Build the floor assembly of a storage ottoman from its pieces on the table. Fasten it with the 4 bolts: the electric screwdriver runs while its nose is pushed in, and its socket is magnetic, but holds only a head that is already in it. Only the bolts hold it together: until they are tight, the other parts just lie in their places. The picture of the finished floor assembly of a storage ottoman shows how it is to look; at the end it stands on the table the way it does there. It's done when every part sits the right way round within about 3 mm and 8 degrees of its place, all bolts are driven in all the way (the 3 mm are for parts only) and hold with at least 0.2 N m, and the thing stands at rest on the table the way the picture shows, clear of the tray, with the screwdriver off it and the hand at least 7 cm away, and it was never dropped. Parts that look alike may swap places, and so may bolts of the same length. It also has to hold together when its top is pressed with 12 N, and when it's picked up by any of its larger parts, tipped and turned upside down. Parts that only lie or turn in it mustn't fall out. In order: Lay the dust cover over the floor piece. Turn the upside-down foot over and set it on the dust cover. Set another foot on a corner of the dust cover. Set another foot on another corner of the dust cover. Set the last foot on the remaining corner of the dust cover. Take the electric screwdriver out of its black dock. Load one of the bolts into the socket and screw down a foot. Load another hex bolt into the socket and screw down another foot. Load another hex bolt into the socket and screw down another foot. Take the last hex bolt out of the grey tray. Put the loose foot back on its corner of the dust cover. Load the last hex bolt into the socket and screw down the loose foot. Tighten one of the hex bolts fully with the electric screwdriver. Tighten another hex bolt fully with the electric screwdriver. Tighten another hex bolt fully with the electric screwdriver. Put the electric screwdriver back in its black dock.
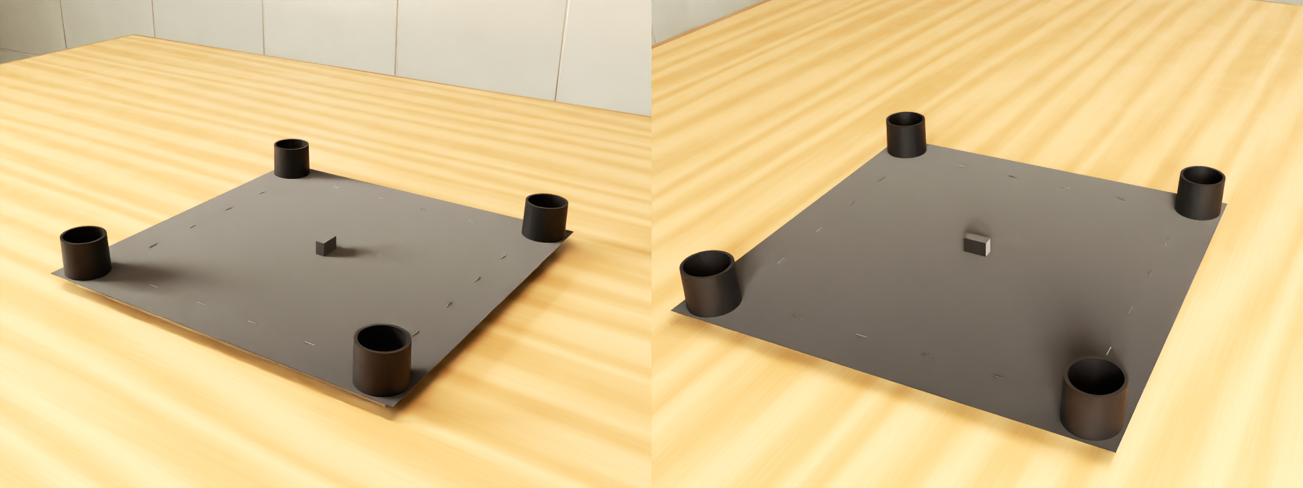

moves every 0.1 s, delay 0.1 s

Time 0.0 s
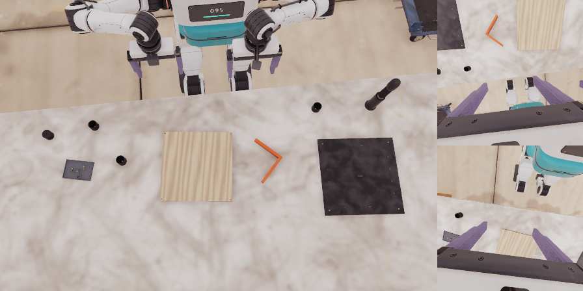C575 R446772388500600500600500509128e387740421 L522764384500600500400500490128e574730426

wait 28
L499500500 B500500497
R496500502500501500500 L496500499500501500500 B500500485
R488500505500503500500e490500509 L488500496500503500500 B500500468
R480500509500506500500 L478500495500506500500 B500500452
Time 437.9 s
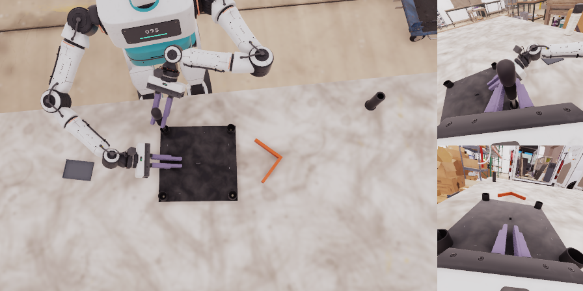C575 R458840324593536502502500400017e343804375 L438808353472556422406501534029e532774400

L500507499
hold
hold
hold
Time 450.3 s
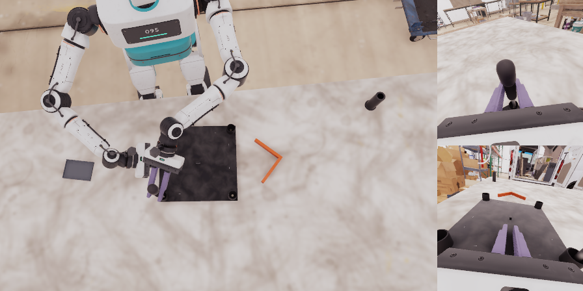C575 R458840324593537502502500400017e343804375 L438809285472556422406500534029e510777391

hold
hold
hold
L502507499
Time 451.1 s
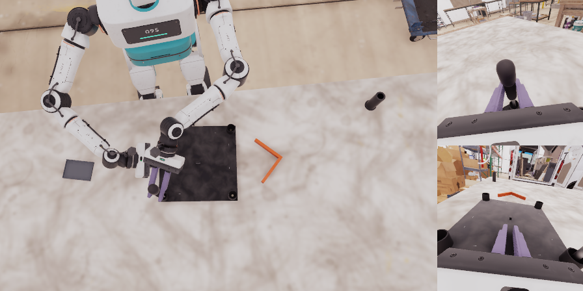C575 R458840324593537502502500400017e343804375 L439809285473556422406501533029e510777391

hold
L499505499
hold
hold
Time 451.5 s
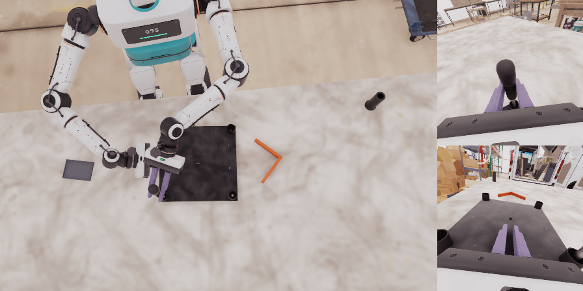C575 R458840324593537502502500400017e343804375 L439809285473556422406501533029e510777391

hold
hold
L499506499
hold
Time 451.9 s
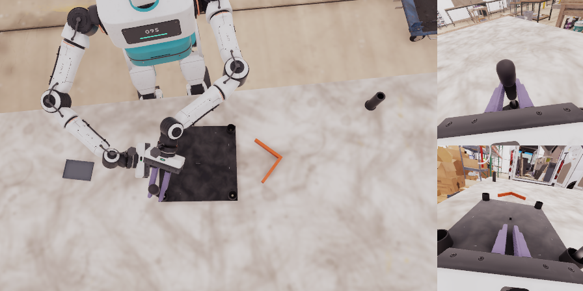C575 R458840324593537502502500400017e343804375 L439809285473556422406501533029e510777391

L499507499
hold
hold
hold
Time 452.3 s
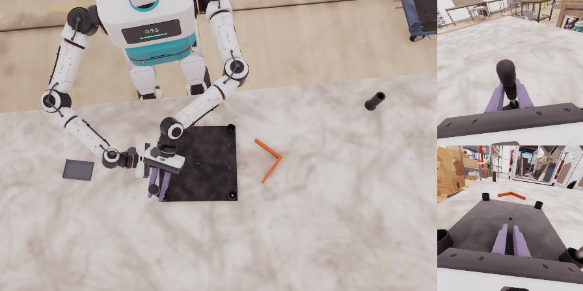C575 R458840324593537502502500400017e343804375 L439809285474556422405500532029e510777391

L499507499
hold
hold
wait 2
Le500492500
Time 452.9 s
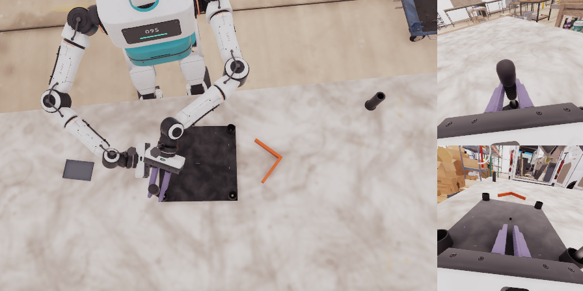C575 R458840324593537502502500400017e343804375 L439810285473556422406501533029e510777391

Re500497499
Le500499500
Re499502499
hold
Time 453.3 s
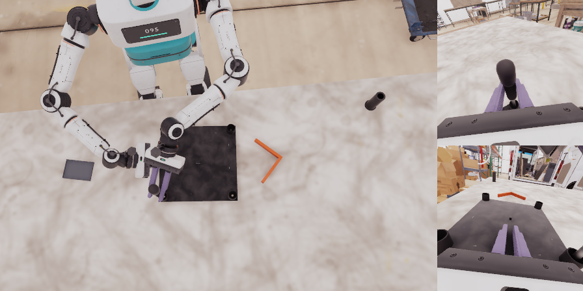C575 R458840324593536502502500400017e343803375 L439810285473556422406501533029e511775391

hold
hold
hold
hold
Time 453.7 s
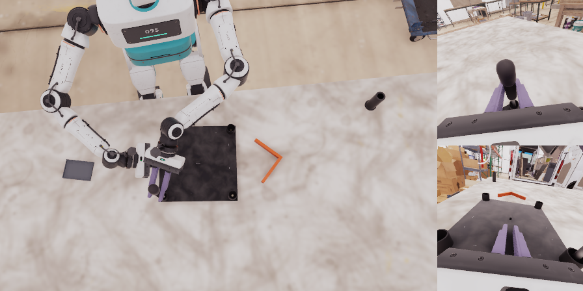C575 R458840324593537502502500400017e343803375 L439810285473556422406501534029e511775391

hold
hold
hold
hold
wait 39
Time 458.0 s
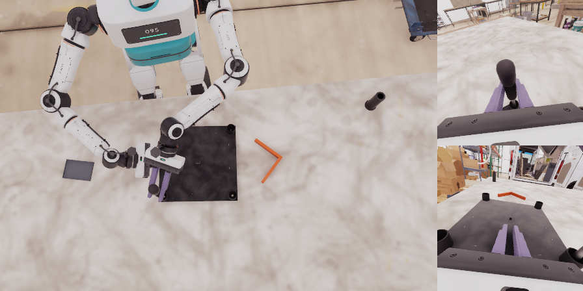C575 R458840324593537502502500400017e343803375 L439810285473556422406501534029e511775391

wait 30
L499506498
L499502498
L499497498
L499493499
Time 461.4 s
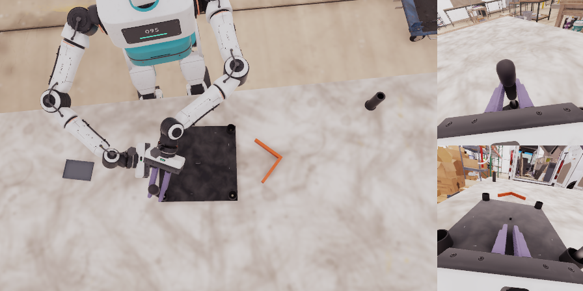C575 R458840324593536502502500400017e343803375 L439809285473556422406501533029e510775391

L499487499
L499477500
L501472501
L510468500500498500500
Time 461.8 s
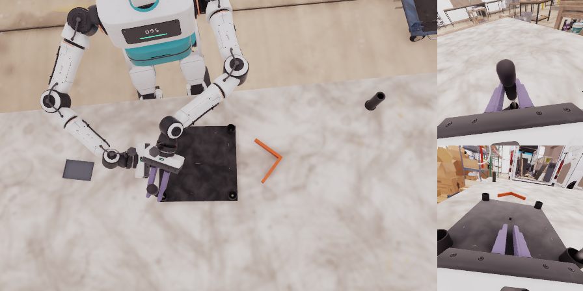C575 R458840324593536502502500400017e343803375 L438804285472556422406500534029e510772391

L522466499500495500500
L535475499500492500500
L546486500499489500500
L552493500499488500500
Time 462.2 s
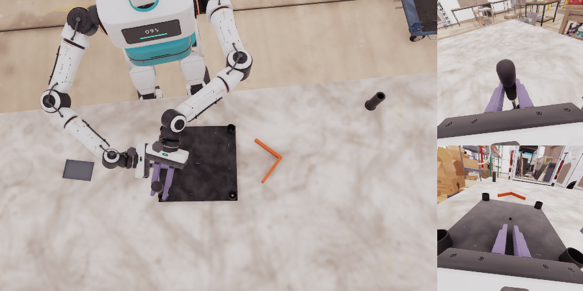C575 R458840324593536502502500400017e343803375 L447791285478556420404500527029e514766392

L553498500500488501500
L552500500500488501500
L552500501500487500500
L553500501500487500500
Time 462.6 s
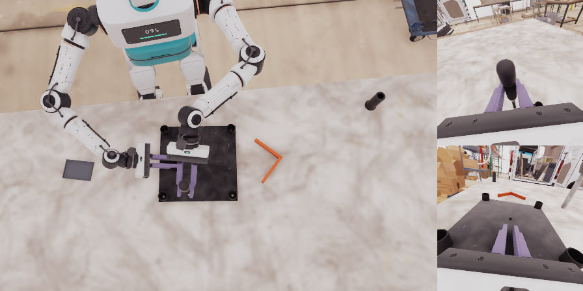C575 R458840324593536502502500400017e343803375 L470790285492555417400499509029e524765397

L553500500500488500500
L553501500499488500500
L551502501499488499500
L543508501500489500500
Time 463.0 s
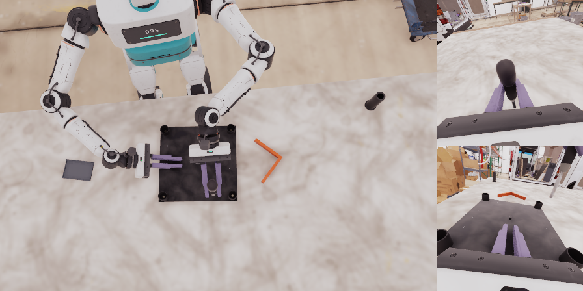C575 R458840324593536502502500400017e343803375 L494790285508555417401499490029e532765401

L534512501500491500500
L520514500
L508512500500498500500
hold
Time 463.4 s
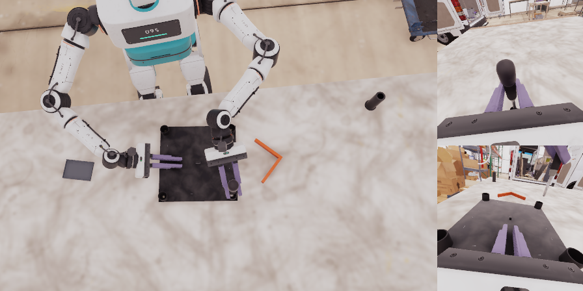C575 R458840324593536502502500400017e343803375 L509795285519554418403499477029e536767404

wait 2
L499500500
hold
L500500500
hold
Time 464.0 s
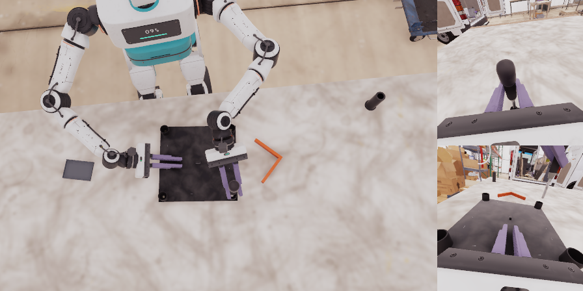C575 R458840324593536502502500400017e343803375 L509796285519554418403499477029e536768404

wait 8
L501504502
L502509504
L502516504
L501520503
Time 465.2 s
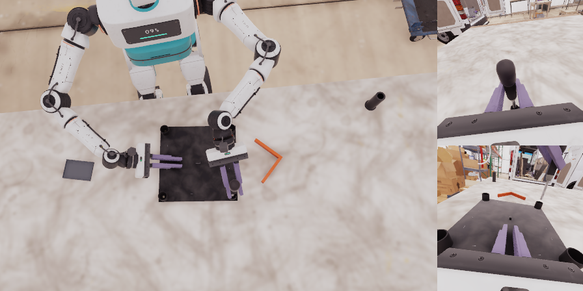C575 R458840324593536502502500400017e343803375 L510799286519554418403499477029e537768404

L500519502
L500514501
L500507500
L500502500
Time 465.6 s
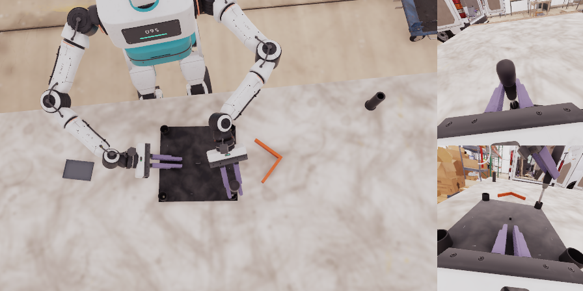C575 R458840324593536502502500400017e343803375 L510806287519554418403499477029e538772405

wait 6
L500500499
L500501499
L499502500
L499502500
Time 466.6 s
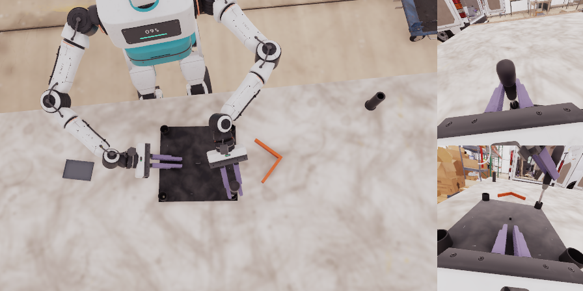C575 R458840324593536502502500400017e343803375 L510807287519554418403499477029e538773405

L500502500
L500503500
L500504500
L500507500
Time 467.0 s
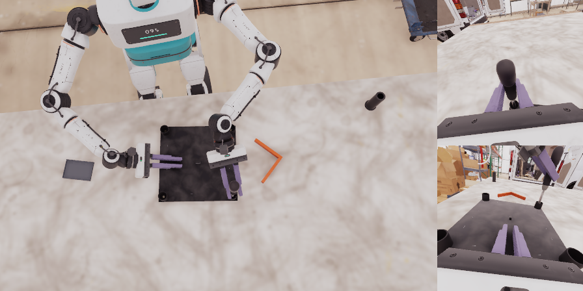C575 R458840324593536502502500400017e343803375 L510808287519554418403499477029e538773405

L500509500
L500509500
hold
hold
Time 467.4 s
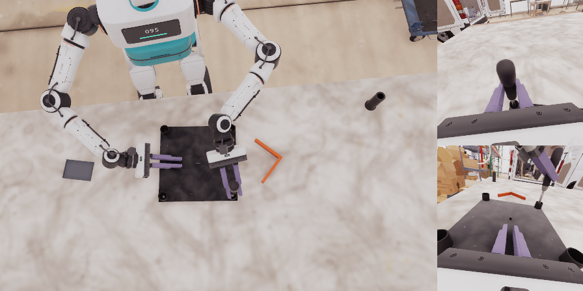C575 R458840324593536502502500400017e343803375 L510808287519554418403500477029e538773405

L500508500
hold
hold
L500506500
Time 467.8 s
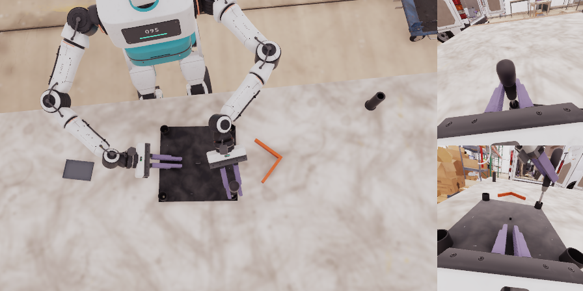C575 R458840324593536502502500400017e343803375 L510809287519553418403500477029e538774405

L500507500
hold
L500507500
L499508500
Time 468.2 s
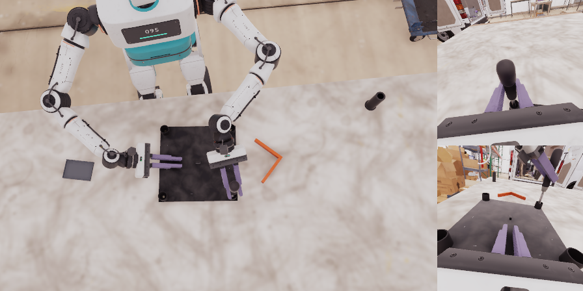C575 R458840324593536502502500400017e343803375 L510809287520554418403499476029e538774405

hold
hold
hold
hold
hold
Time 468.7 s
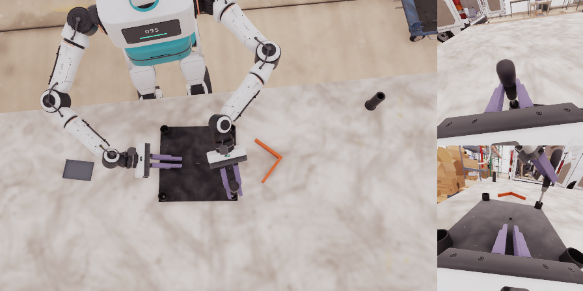C575 R458840324593536502502500400017e343803375 L510809287519553418403500477029e538774405

hold
hold
hold
hold
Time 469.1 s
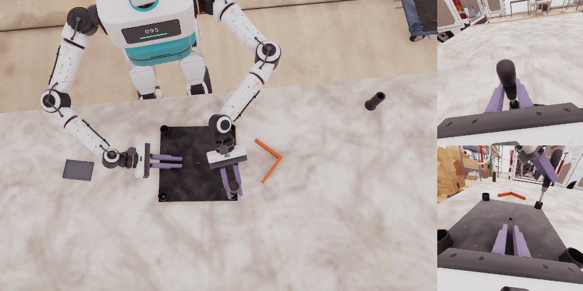C575 R458840324593536502502500400017e343803375 L510809287519553418403500477029e538774405

hold
hold
hold
hold
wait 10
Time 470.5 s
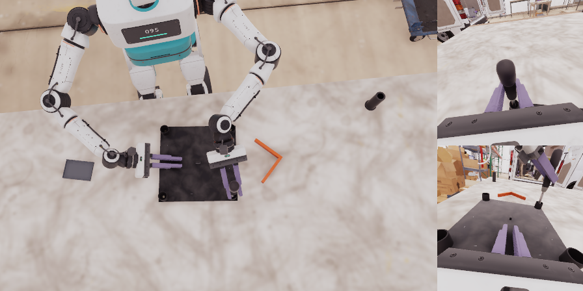C575 R458840324593536502502500400017e343803375 L510809287519553418403500477029e538774405

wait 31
L500505500
L500501500
L500496500
L500492500
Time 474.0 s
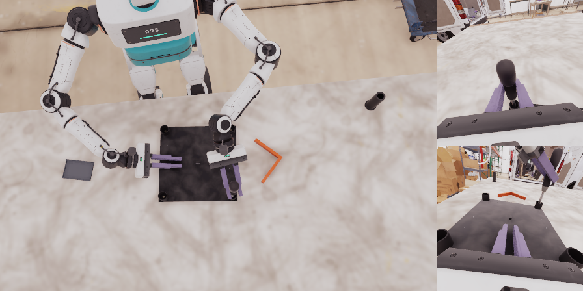C575 R458840324593536502502500400017e343803375 L510809287519554418403499477029e538774405

L499483501
L499473501
L500470505500499500500
L501466512500497500500
